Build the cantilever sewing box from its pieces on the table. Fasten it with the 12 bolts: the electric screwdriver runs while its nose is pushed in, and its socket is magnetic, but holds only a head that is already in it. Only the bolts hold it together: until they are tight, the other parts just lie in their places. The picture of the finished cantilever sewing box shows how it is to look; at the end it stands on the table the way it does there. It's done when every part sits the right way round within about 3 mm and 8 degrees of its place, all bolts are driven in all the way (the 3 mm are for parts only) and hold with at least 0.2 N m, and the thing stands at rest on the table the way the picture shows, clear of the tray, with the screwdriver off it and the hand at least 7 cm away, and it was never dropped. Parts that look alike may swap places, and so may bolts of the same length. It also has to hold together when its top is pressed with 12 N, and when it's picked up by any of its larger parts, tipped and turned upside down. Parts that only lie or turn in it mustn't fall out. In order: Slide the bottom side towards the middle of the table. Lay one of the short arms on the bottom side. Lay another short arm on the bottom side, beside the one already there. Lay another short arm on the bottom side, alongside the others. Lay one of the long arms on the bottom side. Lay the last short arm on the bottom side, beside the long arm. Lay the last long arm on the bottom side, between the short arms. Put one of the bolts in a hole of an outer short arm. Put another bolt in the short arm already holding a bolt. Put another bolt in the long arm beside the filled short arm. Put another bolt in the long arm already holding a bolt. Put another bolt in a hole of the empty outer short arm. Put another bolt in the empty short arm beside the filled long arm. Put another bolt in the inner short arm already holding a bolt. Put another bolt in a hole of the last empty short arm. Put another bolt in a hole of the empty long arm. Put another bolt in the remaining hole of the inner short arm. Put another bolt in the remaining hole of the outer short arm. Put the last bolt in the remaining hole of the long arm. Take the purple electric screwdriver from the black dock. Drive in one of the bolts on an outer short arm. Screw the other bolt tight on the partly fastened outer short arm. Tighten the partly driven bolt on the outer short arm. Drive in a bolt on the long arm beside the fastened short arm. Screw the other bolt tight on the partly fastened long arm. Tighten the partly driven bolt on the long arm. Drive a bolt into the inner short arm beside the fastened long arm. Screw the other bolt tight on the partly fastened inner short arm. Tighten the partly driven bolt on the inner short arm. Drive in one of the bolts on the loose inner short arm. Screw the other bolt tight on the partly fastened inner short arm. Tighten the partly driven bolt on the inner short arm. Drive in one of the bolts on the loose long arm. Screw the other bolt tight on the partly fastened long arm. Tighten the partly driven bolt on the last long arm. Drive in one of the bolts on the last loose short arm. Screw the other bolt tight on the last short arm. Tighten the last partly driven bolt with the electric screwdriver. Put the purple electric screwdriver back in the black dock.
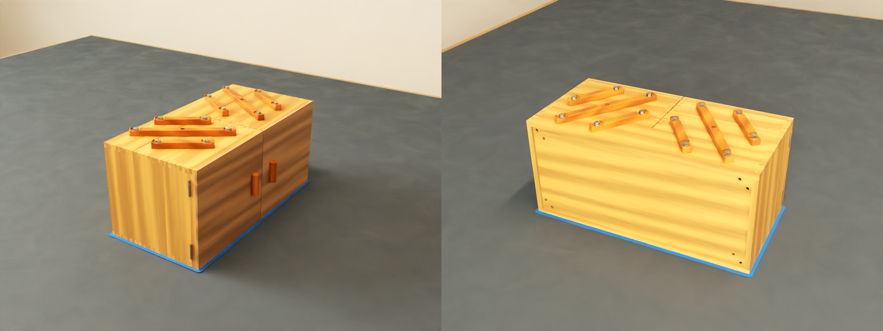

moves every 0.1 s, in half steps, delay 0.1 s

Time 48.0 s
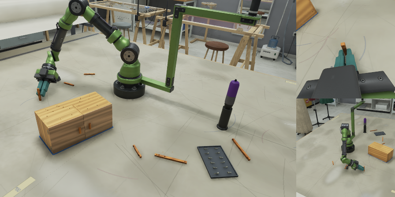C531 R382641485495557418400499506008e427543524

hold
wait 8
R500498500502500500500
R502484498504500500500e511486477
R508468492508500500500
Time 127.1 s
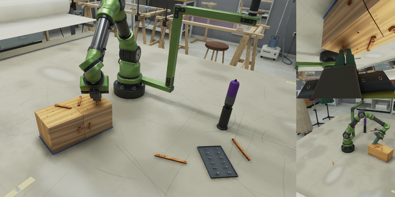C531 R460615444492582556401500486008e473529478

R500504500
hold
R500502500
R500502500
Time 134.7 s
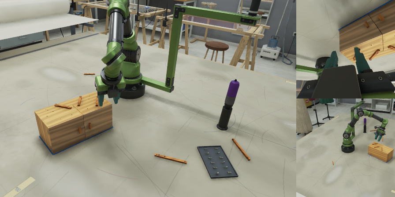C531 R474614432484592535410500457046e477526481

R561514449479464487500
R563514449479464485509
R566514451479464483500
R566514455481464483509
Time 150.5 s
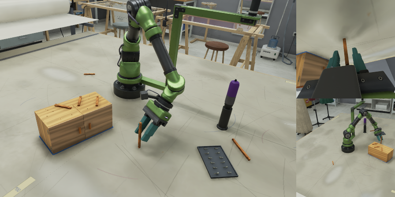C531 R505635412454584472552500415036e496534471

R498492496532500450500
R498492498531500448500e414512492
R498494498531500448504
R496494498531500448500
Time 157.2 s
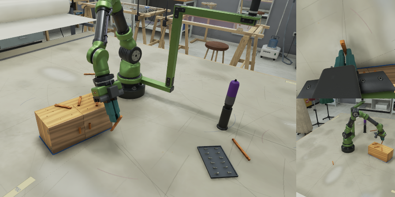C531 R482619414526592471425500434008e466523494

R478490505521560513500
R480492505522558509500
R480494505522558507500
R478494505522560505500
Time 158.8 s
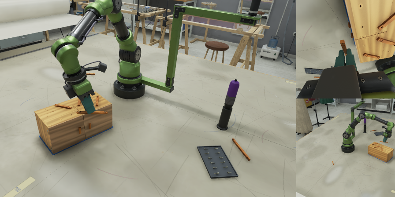C531 R459611415524596515445500583008e469531477

R444486505507548482500
R438484507507548482500
R436484509505546482500
R432486511503544484500
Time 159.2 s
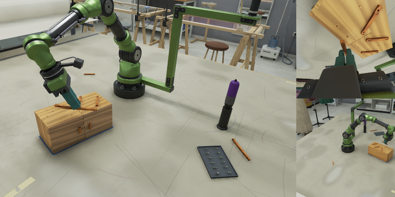C531 R447608417541591509478500598008e461534476

R433488513501542484500
R435498513499540484500
R436512511499540484500
R450526511499530488500
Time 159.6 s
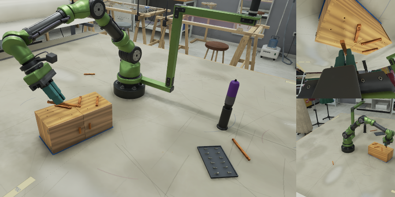C531 R432607419553585495509501600008e453537478

R472536509498516494500
R490530506498506498500
R496516502
hold
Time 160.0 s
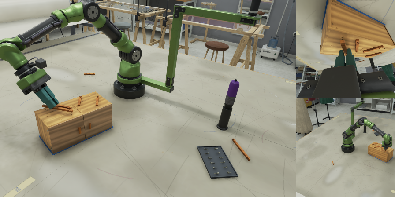C531 R427613421556582488520501598008e448540479

hold
hold
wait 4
R504502500
R508506500
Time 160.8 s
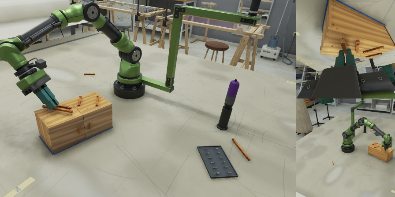C531 R427613421555582488520501598008e447540479

R506506502
R502504502
R500504500
R500504500
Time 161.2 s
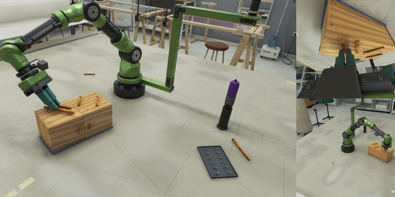C531 R428614421555582488520501598008e448539479

R500504500
R498504500
R500502500
hold
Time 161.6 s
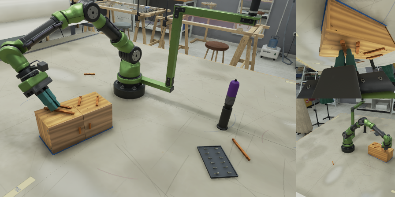C531 R428615421556582488520501598008e448540479

hold
R500502500
hold
R500502500
R500502500
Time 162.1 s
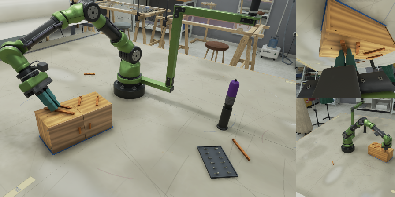C531 R428615421555582488520501598008e448540479

R502502498
hold
hold
R500502500
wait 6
R498502500
hold
R496502502
R494502502
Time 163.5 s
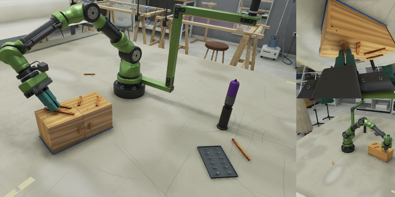C531 R428615421556582488520501598008e448540479

R494502502
R498502500
R500504500
hold
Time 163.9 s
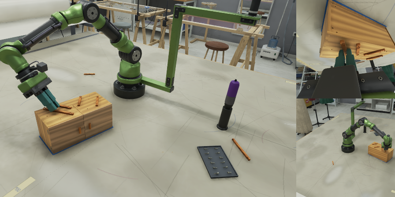C531 R427616421556582488520501598008e447540479

R500504500
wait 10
R502500500500500500511
hold
hold
hold
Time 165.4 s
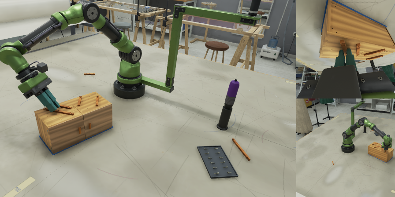C531 R427616421556582488520501598008e447540479

hold
hold
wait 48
R498488504500502500500
R497474510502504502506
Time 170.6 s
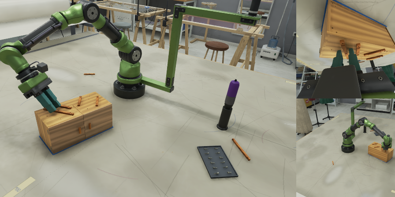C531 R428616421556582488520501598019e447540479

R491468528502514504500
R489472551502524506511
R481484569502530508500
R476498575505534510507
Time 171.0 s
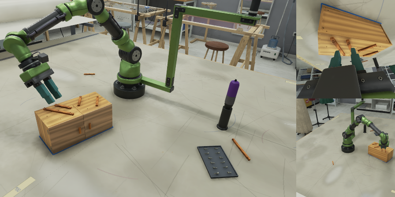C531 R425610429551584482532500595030e451534484

R474506577505536510500
R474508575504534510506
R476508575506534508500
R478506577506536508506
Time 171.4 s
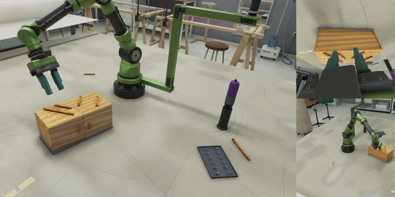C531 R420611445539588473556501583042e457526494

R482504577508536508500
R486502575508536508506
R486506575510536507500
R486508575510538507506
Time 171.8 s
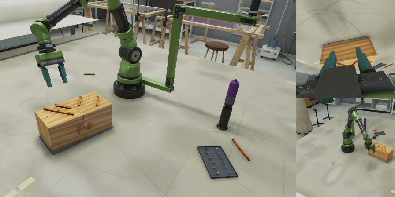C531 R416612462526591469576501565054e464521503

R486508575510538507500
R486506577510540505506
R488506577512540503500
R490506579512540503506
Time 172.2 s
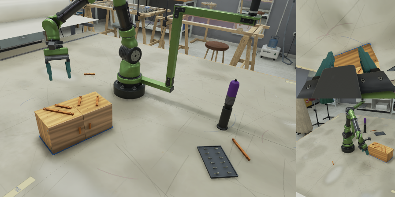C531 R413613478513595470592500540066e470518509

R492506577512540503500
R492506577512542503506
R496506572514542501500
R498506570514542501505
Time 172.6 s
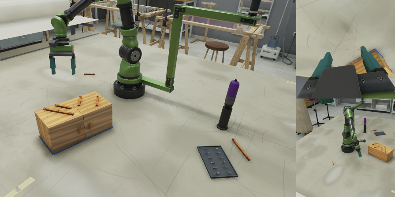C531 R411615494502597476599500510078e475517515

R499508568514542499500
R500510570514544499503
R500508572514544497500
R502504574512544497503
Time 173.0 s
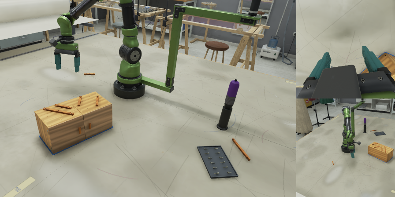C531 R411616509497599486598500478086e478516518

R506504574512542495500
R508506572514542493500
R506508572514544493500
R504508576512544493504
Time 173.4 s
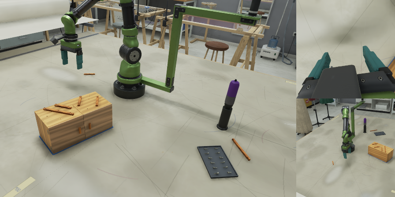C531 R412618525498600496586500448089e478516519

R506508576510542492500
R508508574510544492500
R510510572509544490500
R512510572509544490500
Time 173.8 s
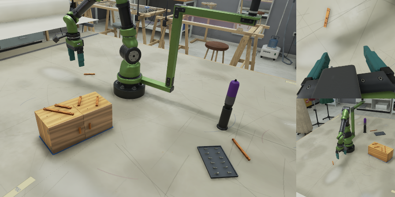C531 R414619541504600503564500423093e473517518

R510508572507542490500
R505508568505540490500
R505506554506534492500
R504502540504526494500
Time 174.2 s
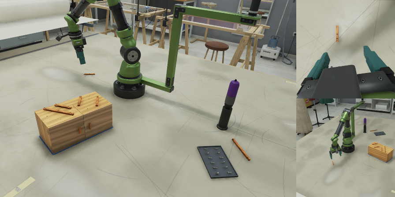C531 R415621556513599505538500408093e462520516

R501500524502514496500
hold
hold
hold
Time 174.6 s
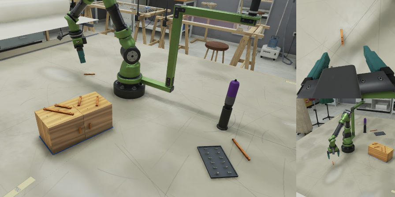C531 R416621560516599505530500404093e457522516

hold
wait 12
R504502502502502496495
R508508504503504490500
R514518507505504484500e468516496
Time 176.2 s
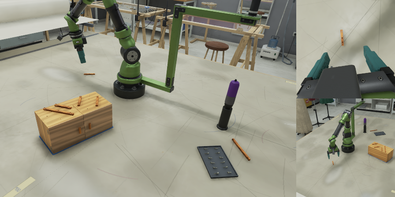C531 R416622560518598506529500404093e456522516

R521528511507506476495
R525536515508508468495
R527542517508510464495
R527546517508510466495
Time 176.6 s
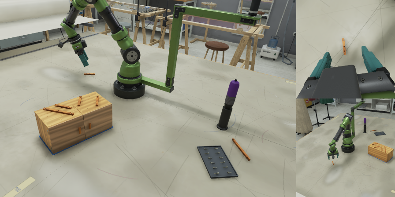C531 R421628563538592509524500403080e446527514

R523552515507508472495
R517550511505506480495
R508540506503504488495
R504526502502502496495
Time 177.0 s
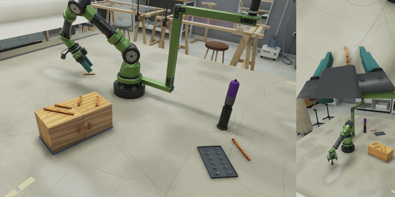C531 R425639565555583510518500402070e431539513

R500510502500500500495
R500502500500498500495
R498500500500498500495
R500500500500500500495
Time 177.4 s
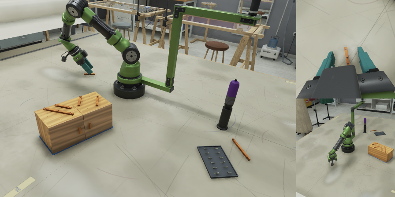C531 R425641566556582511518500402060e428542513

R500500500500500500495
R500500500500500500495
R500500500500500500495
R500500500500500500496
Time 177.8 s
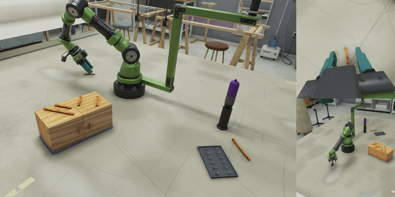C531 R425641566556582511518500402050e428542513

R500506500500500500496
R500512500500500500496
R500514500500500500496
R500512500500500500496
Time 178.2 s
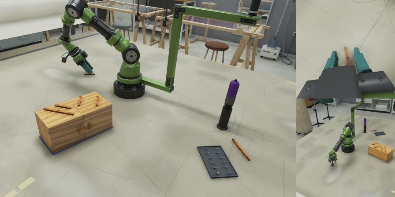C531 R425643566556582511518500402042e428543513

R500512500500500500496
R498510500500500500496
R498508500500500500496
R500506500500500500496
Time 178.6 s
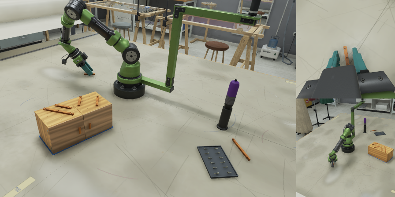C531 R425645566556582511519500402034e426545513

R500504500500500500496
R500504500500500500496
R500504500500500500496
hold
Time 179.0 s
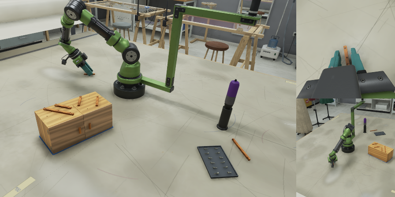C531 R425645566556582511519500402027e426545513

R500504500500500502496
hold
R500504500500500500496
hold
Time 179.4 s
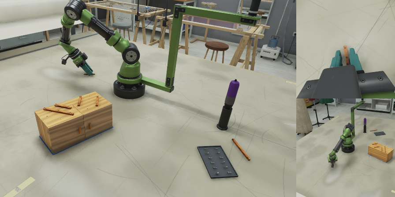C531 R425645566556582511519500402021e426545513

R502504500500500500496
hold
R502504500500500500496
hold
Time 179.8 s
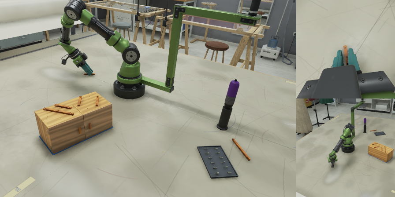C531 R425645566556582511519500402013e426545513

R502504500500500500497
hold
R502504500500500500497
hold
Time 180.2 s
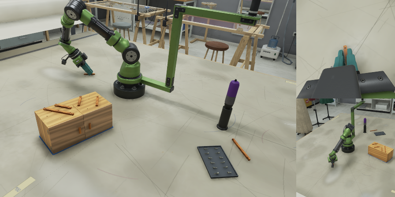C531 R425645566556582511519500402008e426545513

R502504500500500500497
hold
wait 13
R500492498500498502500e510488503
R498478494498494504500
